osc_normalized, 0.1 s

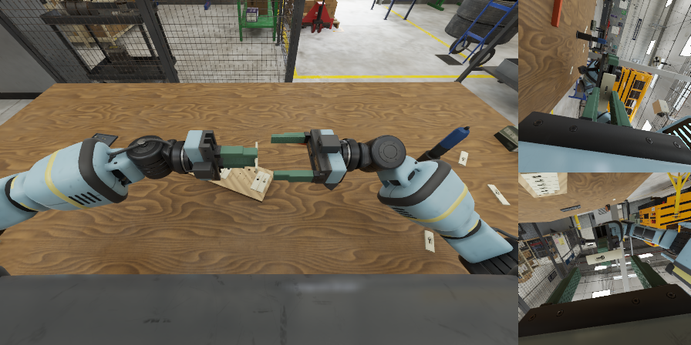R 440 -39 972, 0 100 0, -100 0 0, 89. L 439 15 967, 0 -100 0, 0 0 100, 19. Base. Head 0 55. Camera 203 0 1248, 57 0 -82, 0 -100 0

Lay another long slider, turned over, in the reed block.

[0.000, 0.012, -0.001, 0.014, -0.004, -0.001, -0.61, 0.000, 0.000, 0.000, 0.000, 0.000, 0.000, 0.72, 0.000, 0.000, 0.000, 0.000, 0.000]
